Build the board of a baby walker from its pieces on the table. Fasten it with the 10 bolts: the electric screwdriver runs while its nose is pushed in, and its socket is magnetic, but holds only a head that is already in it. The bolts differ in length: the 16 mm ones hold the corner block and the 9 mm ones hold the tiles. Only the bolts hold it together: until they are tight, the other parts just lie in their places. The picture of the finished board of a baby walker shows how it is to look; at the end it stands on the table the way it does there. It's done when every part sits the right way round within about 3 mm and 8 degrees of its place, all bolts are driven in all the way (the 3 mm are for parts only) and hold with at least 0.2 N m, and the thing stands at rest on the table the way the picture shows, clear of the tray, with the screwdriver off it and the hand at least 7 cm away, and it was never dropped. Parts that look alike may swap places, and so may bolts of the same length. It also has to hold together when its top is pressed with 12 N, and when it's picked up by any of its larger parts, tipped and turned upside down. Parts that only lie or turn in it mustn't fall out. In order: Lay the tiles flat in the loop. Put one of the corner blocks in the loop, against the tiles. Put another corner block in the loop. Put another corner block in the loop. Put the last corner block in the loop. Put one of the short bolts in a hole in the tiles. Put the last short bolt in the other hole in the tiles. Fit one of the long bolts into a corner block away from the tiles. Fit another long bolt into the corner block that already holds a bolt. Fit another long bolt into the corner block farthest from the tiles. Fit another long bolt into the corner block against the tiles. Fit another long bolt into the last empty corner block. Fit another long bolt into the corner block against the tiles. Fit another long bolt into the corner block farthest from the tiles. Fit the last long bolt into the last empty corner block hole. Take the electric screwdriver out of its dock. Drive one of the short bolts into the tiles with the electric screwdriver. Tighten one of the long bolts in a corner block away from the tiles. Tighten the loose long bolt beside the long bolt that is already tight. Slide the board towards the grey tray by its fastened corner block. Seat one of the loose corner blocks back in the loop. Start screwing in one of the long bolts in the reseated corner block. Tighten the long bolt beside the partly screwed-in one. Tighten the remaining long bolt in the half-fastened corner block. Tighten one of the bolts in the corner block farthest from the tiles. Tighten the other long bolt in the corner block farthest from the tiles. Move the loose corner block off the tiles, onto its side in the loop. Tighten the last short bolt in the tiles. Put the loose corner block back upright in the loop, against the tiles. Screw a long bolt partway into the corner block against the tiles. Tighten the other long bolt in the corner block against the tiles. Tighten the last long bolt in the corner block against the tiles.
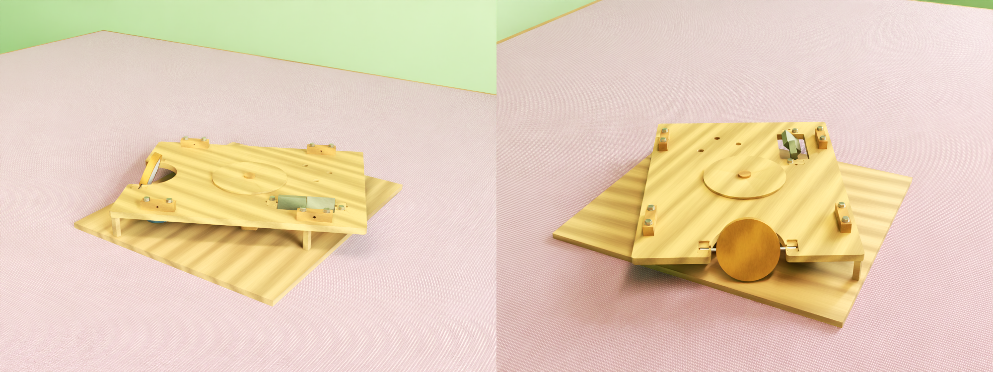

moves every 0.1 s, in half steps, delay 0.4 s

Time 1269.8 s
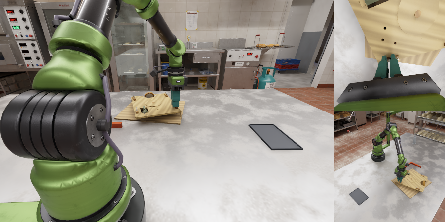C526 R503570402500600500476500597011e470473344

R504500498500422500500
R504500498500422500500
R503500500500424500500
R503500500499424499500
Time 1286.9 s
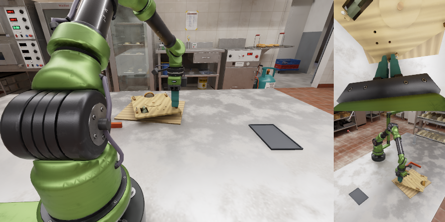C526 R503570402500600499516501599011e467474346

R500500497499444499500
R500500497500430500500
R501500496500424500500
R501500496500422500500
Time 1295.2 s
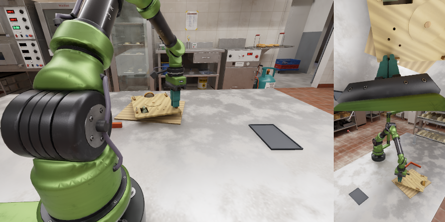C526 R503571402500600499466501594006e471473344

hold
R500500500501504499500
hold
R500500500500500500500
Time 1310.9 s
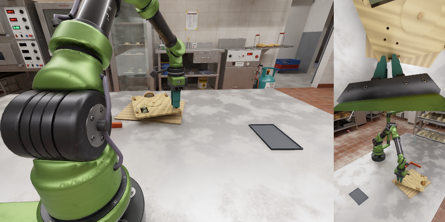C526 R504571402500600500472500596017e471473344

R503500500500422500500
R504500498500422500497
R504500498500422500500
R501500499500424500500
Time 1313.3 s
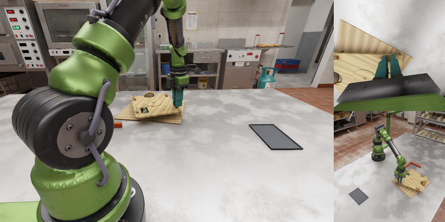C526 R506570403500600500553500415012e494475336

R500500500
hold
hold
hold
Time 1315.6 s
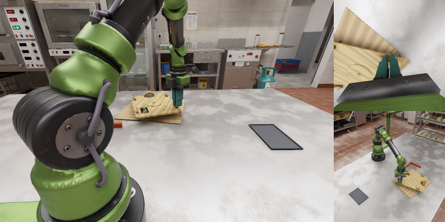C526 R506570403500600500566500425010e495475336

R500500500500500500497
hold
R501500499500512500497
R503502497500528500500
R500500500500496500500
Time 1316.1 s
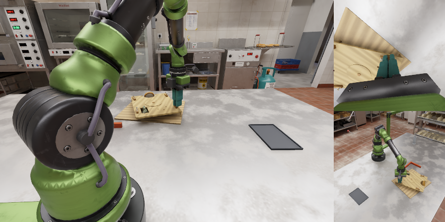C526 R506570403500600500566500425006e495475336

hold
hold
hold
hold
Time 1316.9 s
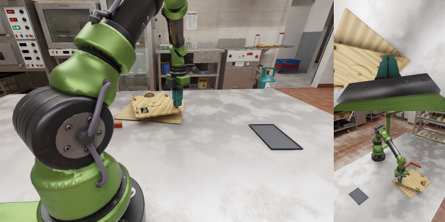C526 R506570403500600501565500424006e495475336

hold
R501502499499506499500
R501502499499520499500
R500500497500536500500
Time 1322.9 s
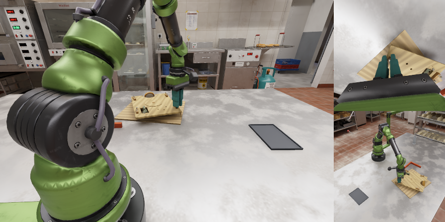C526 R506570402500600500437500422011e486472338

R500500503500422500500
R500500503500422500500
R499500504500422500500
R497500503500428500500
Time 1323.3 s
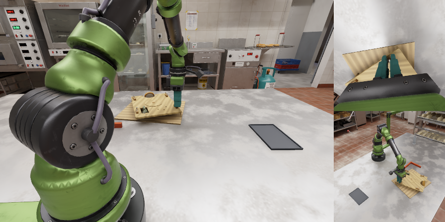C526 R506571402500600500489500401011e490473337

R499500501500442500500
R499500501500460500500
R500500500500480500500
R500500500
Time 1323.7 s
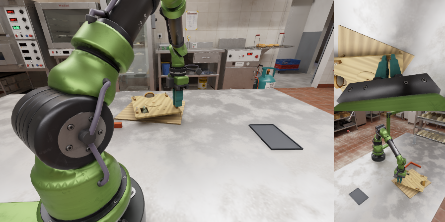C526 R506571403500600500545500411011e493474336

hold
hold
hold
hold
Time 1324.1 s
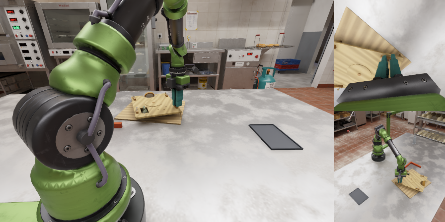C526 R505570403500600500566500425011e495475336

hold
hold
hold
hold
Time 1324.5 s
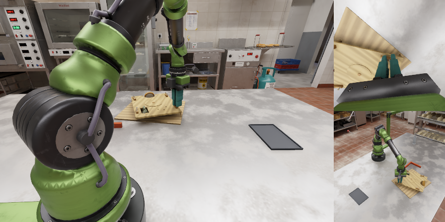C526 R505570403500600500565500424011e495475336

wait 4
R500500500500500500497
R500500500500500500508
hold
hold
hold
R500500500500500500497
R500500500
hold
hold
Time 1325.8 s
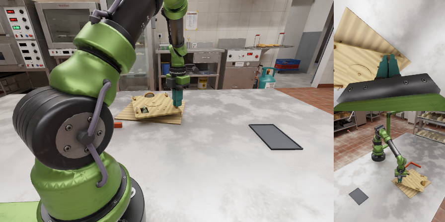C526 R506570403500600500565500424009e495475336

hold
R500500500500506500500
R500500500500522500500
R500500500500542500500
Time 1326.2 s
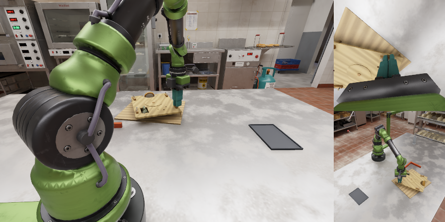C526 R506570403500600500565500424006e495475336

R501500499500560500500
R503500497500572500500
R501500496500576500500
R501502496500578500500
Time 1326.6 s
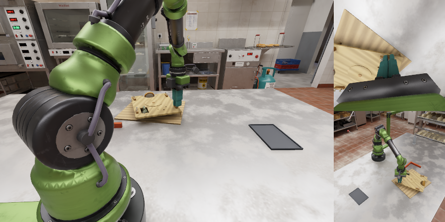C526 R506570403500600500560500420005e495475336

R501502496500578500500
R500502497500578500500
R500502497500578500500
R500502497500576500500
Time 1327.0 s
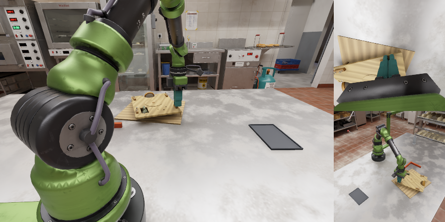C526 R506570402500600500514500401005e492474337

R500502497500576500500
R499502499500578500500
R499502499500578497500
R499502499500578497500
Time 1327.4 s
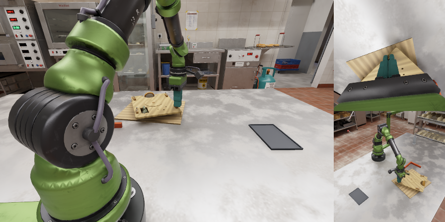C526 R506570402500600500458500409005e488473338

R496502499500578500500
R496502499501578501500
R494502500500578500500
R494502500500576500500
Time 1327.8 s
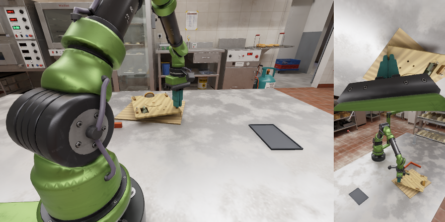C526 R505570401500600500416500446005e484472339

R494502500500576500500
R496502502500578500500
R496502502500578500500
R496502504501578501500
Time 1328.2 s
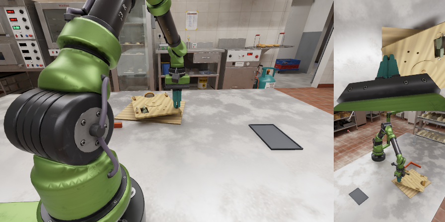C526 R505570401500600500400500501005e480471340

R496502504501578501500
R497502503500576500500
R497502503500576500500
R499502504500578500500
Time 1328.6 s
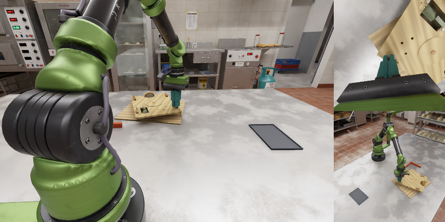C526 R504571401501600500416501555005e475472341

R499500504501578501500
R500500503501570501500
R500500503500556500500
R501500501500536500507
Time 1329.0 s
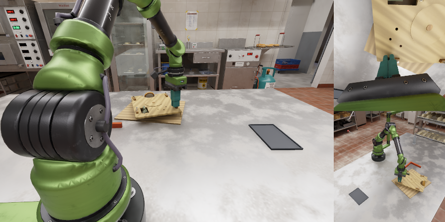C526 R503571402501600500459500591005e471473343

R501500501500516500500
hold
hold
R500500500500492500500
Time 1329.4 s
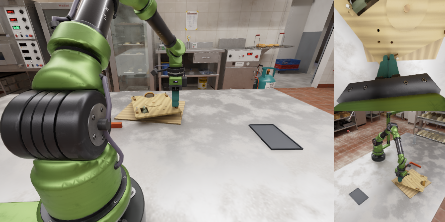C526 R503571402500600500509500600005e468474345

R500500500500478500500
R499500499500458500500
R500502497500438500500
R501502496500428500500
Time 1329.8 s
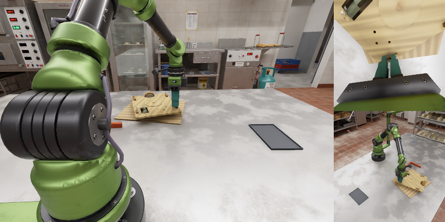C526 R504571402500600500516500599012e467474345

R503500494500424500500
R501500496500422500500
R503500497500422500500
R503498497500422500500
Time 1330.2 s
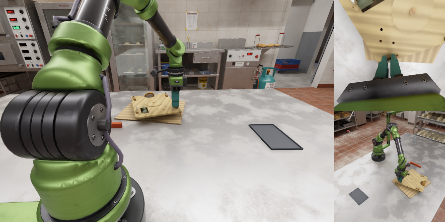C526 R503571402500600500487500599012e469474344

R503498497500422500500
R503500497500422500500
R503500497500424500500
R504498498500424500500
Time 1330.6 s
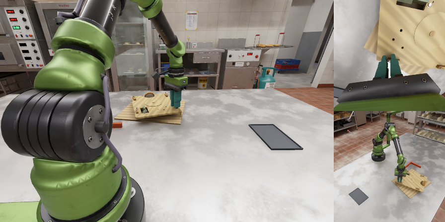C526 R504571401500600500436500577012e474472342

R503498500500422500500
R501500501500422500500
R504500501499422499500
R504500501499424499500
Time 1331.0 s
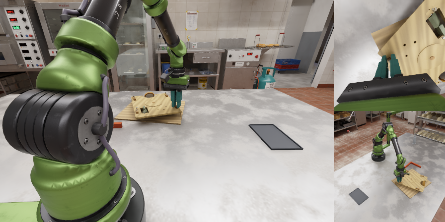C526 R504571401500600500404500530012e478471340

R504500501500424500500
R503502503500422500500
R503502503500422500500
R501502501500422500500
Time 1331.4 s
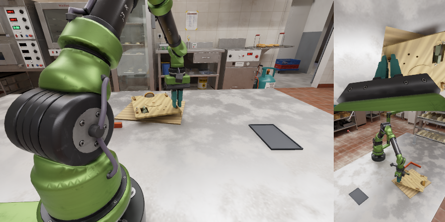C526 R505571401500600500404500473012e482471339

R501500501500422500500
R502498504500422500500
R500498506500424500500
R500500506500424500500
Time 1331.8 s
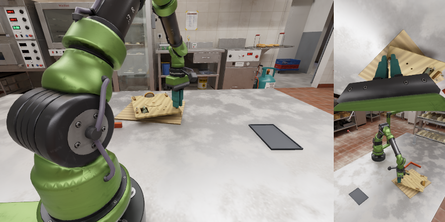C526 R506571401500600500434500425012e486472338

R500502506500422500500
R502502504500422500500
R499500504500422500500
R499498504500430500500
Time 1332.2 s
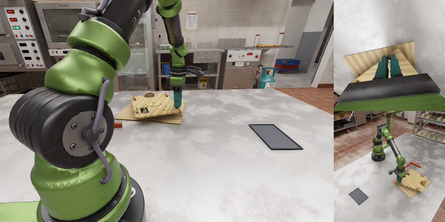C526 R506571402500600500478500402012e490473337

R499498501500446500500
R500500500500464500500
R500502500500482500500
hold
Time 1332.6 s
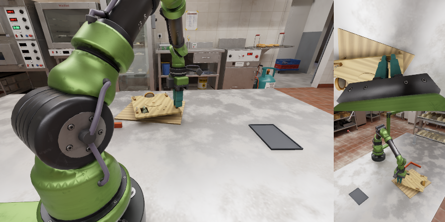C526 R506571403500600500541500409012e494474337

hold
hold
hold
hold
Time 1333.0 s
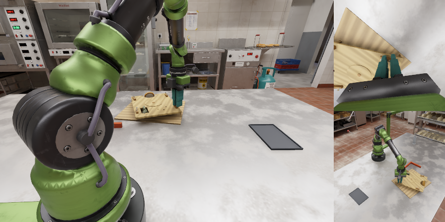C526 R506571403500600500565500424012e495475336

hold
hold
hold
hold
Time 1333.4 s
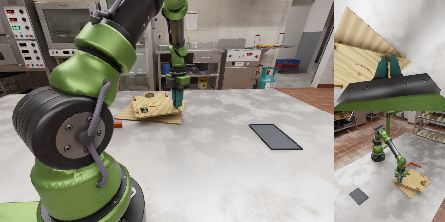C526 R506571403500600500566500425012e495475336

hold
hold
hold
R500500500500500500497
R500500500500500500508
hold
R500500500500500500497
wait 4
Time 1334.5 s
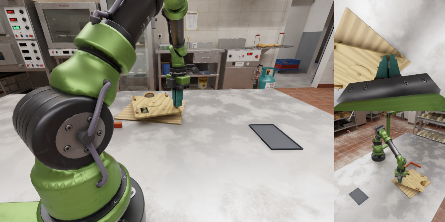C526 R506571403500600500566500424009e495475336

hold
hold
R500500500500502500500
R500500500500516500500
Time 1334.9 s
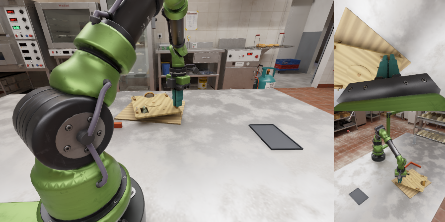C526 R506571403500600500566500424006e495475336

R500500500500534500500
R499500499500554500500
R500500497500568500500
R500500497500576500500
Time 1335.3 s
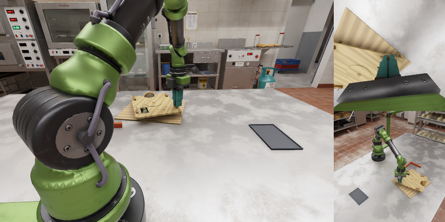C526 R506571403500600500565500424006e495475336

R500500497500578500500
R498500496500578500500
R498500496501578501500
R498500496501578501500
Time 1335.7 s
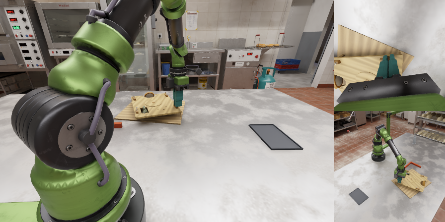C526 R506571403500600500534500406006e493474337

R499498499500578500500
R499498499500578500500
R499500499500578500500
R497500497500576500500
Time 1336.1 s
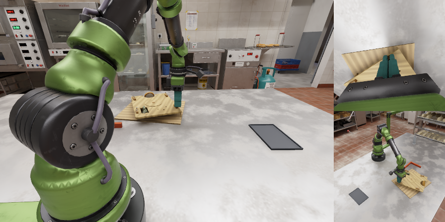C526 R506571402500600500477500403006e489473337

R497498497500576500500
R497498500501578501500
R497500500501578501500
R497498500500578500500
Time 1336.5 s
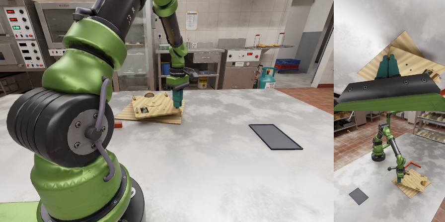C526 R506571401500600500428500431006e485472338

R496498502500578500500
R496500502500578500500
R494500500500576500500
R494500500500576500500
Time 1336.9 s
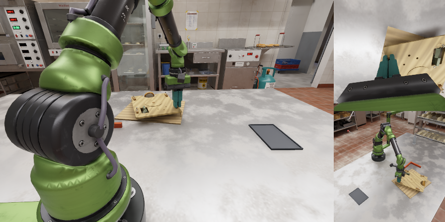C526 R505571401500600500402500481006e482472339

R496500502500578500500
R496500502500578500500
R496498502500578500500
R496498502500578500500
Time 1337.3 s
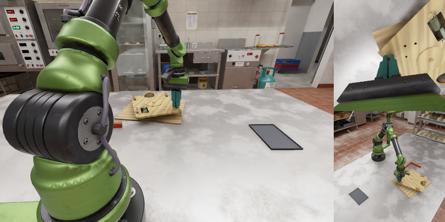C526 R504571401500600500407500537006e477472341

R497500503500578500500
R499498504500578500500
R502498504501574499500
R502498504501560499500
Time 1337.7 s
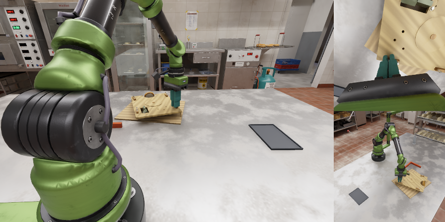C526 R503571401500600500442500582006e473472343

R500500503500544500505
R501498501500524500500
hold
R500500500
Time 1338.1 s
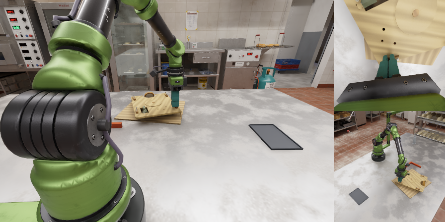C526 R503571402500600500495500600006e469474345

R500502500500498500500
R499502499500484500500
R500500497500466500500
R500500497500446500500
